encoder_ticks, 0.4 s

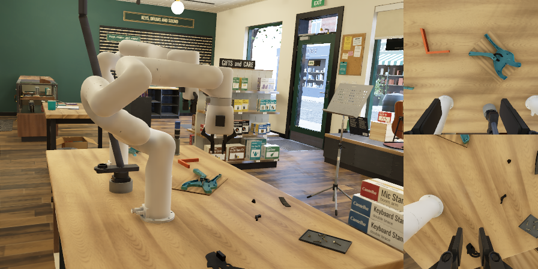R joints 14 -61 -19 152 -17 88 -60, 260 -388 1027, 1 0 -100, 90 -43 0, 27. L joints 44 -24 -10 121 -4 82 -144, 364 143 1102, 0 0 -100, 0 -100 0, 89. Camera -349 -1552 1293, 42 89 -17, 91 -41 6
2207,1352,1827,3778,1858,3044,1369,27,2554,1775,1931,3427,2001,2987,406,89

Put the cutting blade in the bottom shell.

2042,1333,1782,3833,1815,3003,1535,27,2554,1775,1931,3426,2000,2987,406,89
